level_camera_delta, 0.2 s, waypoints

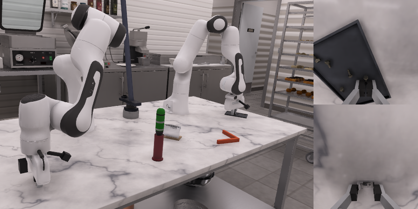R -363 484 794, 0 100 0, 57 0 -82, 28. L 570 482 1798, 1 100 0, -73 0 -68, 3. Camera 1257, 2 25 97, 100 -6 0

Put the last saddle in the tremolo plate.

R501494499500500500473 L500500500500500500497
